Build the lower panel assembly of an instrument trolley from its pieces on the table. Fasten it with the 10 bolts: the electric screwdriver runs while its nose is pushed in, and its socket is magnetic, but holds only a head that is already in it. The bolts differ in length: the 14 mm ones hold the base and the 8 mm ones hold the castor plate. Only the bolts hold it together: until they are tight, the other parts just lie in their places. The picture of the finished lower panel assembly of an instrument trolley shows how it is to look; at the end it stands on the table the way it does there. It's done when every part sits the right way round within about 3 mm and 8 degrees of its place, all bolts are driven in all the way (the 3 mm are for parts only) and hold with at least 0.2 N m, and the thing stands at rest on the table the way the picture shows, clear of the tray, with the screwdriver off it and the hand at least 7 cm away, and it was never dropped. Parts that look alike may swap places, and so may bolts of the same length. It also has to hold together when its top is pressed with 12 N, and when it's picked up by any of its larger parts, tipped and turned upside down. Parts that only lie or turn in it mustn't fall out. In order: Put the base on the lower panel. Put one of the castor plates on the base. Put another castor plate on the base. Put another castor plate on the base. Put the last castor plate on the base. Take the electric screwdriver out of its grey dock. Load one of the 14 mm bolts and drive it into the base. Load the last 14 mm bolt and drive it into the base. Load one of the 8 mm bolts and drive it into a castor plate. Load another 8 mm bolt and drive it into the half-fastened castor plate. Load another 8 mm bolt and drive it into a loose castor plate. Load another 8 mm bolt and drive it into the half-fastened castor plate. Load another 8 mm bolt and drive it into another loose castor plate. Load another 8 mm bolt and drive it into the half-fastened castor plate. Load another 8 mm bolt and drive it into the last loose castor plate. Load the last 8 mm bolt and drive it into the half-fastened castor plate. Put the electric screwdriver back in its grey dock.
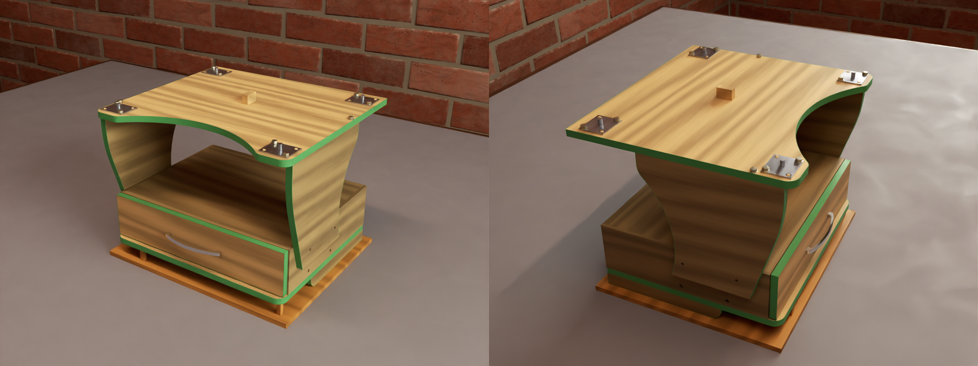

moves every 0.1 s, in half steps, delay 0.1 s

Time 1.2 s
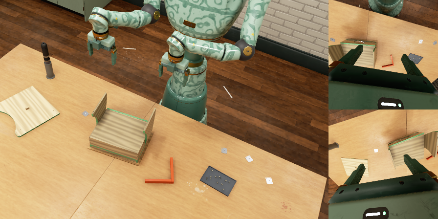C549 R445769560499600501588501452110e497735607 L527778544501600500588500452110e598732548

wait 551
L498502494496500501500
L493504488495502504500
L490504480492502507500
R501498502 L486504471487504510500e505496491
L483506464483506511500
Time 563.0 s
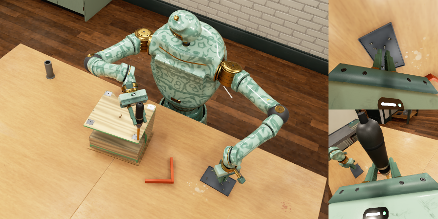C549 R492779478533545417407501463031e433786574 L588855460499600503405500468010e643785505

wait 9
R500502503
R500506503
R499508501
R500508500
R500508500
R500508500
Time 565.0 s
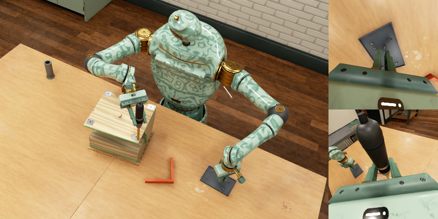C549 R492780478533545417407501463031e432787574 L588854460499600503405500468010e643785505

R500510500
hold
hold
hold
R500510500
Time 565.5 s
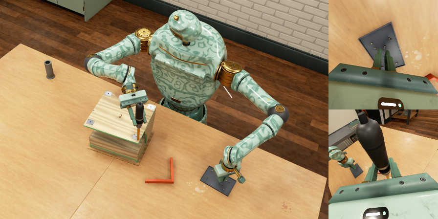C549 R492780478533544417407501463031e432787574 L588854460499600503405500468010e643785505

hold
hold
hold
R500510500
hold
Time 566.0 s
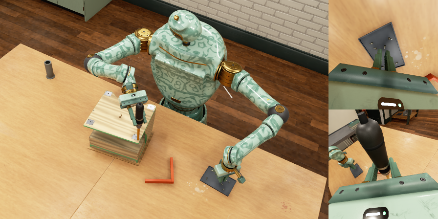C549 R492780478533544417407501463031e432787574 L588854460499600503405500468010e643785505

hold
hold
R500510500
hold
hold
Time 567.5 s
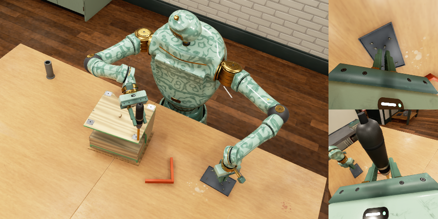C549 R492781479533544417407500463031e432788574 L588854460499600503405500468010e643785505

hold
hold
R500512500
hold
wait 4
Re504510496
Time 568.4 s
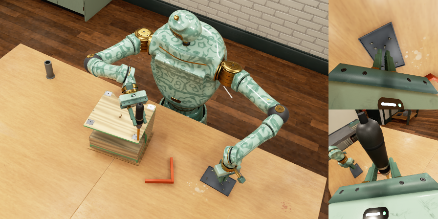C549 R492781479533544417407500463031e432788574 L588854460499600503405500468010e643785505

hold
hold
hold
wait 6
R500508500
R500506500
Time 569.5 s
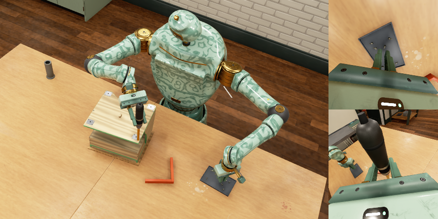C549 R492781479533544417407500463031e433789574 L588854460499600503405500468010e643785505

R500496500
R500484500
R503474508503496500500
R505464521501492501500
R511460545501482501500
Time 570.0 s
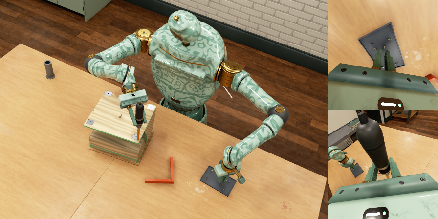C549 R492778478534546418407501462031e433787573 L588855460499600503405500468010e643785505

R518462567500472500500
R521462584500466500500
R520458594500462500500
R520458588500462500500
R521462575500466497500
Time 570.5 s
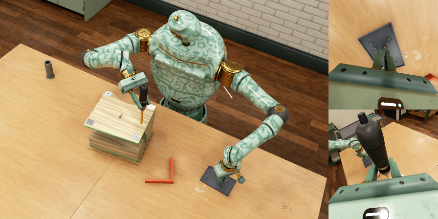C549 R496768496553546429419501441031e428783579 L588854460499600503405500468010e643785505

R517472553500476497500
R507482531499486499500
R502490515499492499500
hold
hold
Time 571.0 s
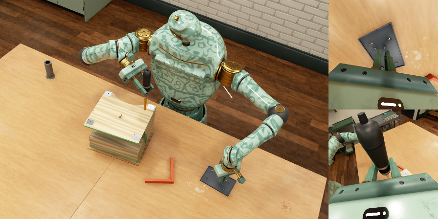C549 R499762508566545440432501427031e426783582 L588854460499600503405500468010e643785505

hold
hold
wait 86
L499502501
L499504501
L500508500
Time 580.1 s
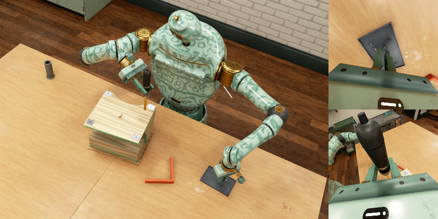C549 R499762508566545440432501426031e426783582 L588855460499600503405500468010e643785505

L501510499
L501510499
L501508499499502501500
L500508500
L501506501
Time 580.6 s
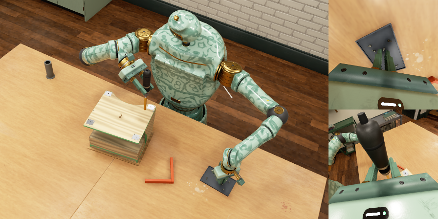C549 R499762508566545440432501426031e426783582 L588858460499600502405500468010e642786505

L500504503
L500502503
L500502503
hold
L499502501
L500498500
hold
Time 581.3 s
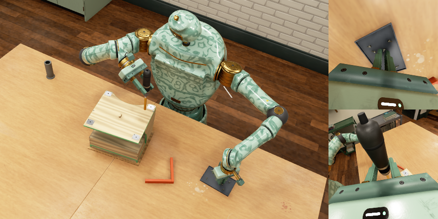C549 R499762508566545440432501426031e426783582 L588859460499600502405500468010e642787505

hold
L500498503
hold
hold
L501500501500500500497
hold
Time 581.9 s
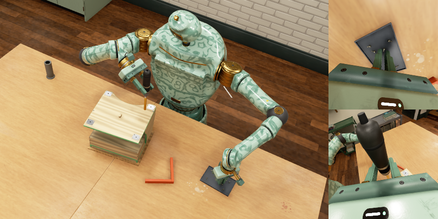C549 R499762508566545440432501426031e426783582 L588859460499600502405500469010e642787505

hold
L500498500500500500497
hold
hold
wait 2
L500500503500500500507
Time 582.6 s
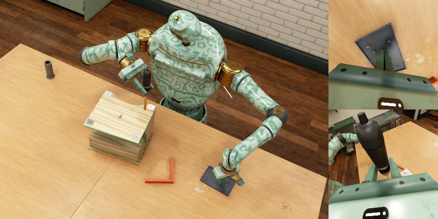C549 R499762508566545440432501426031e426783582 L588859460499600503405500469002e642787505

hold
hold
L501498501500500500507
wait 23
L500496500500500500490
L500492500
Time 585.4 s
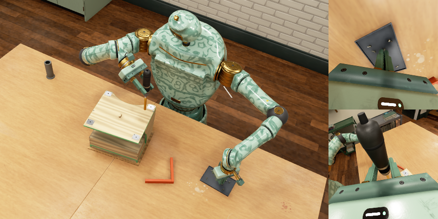C549 R499762508566545440432501426031e426783582 L588859460499600503405500469002e642787505

L499480501
L500466503
L490458508502508504500
R502496504 L477456517503520511500
R501496501500504500500 L453458525505536518500
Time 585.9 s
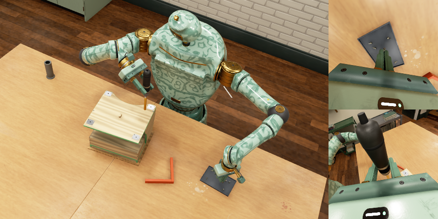C549 R499762508566545440432501426031e426783582 L587853460498600503404499470002e643785505

R500496500500506500500 L428456535506552529500
R499496501500508500500 L413454543506562538500
R499494501500508500500 L412448544502566542500
R500494503499506501500 L413444545497566545500
R500496503499504501500 L413440551494566548500
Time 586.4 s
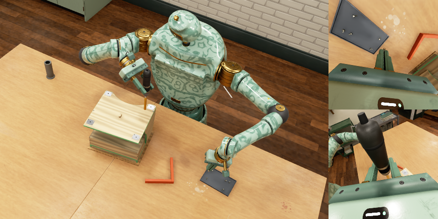C549 R499762508563545437428502430031e426782583 L569841469475596513405473516002e642784505

L414442554490564550500
L414444554486562552500e491502495
L411446551483558555500
L409444550479556556500
R500498503 L409440550475552558500
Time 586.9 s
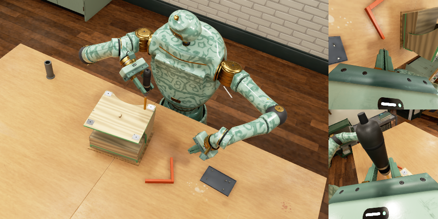C549 R499762508561545435427501432031e426781583 L546826483447580526449445565002e639784503

L412438550472548558500
L416438551468544560500
L418438552465542563500
L419440551462538563500e472524486
L418440552462534563500
